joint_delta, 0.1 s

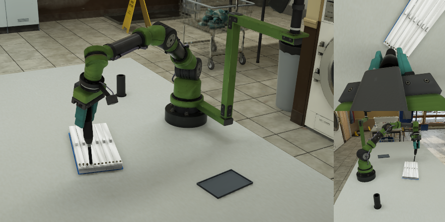R joints -38 50 -20 47 -36 107 50, 503 217 949, 7 -30 -95, -86 -50 9, 36. Camera 950 1445 1538, -47 -79 -40, -87 50 3

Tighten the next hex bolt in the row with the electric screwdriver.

R501500500500501498500464
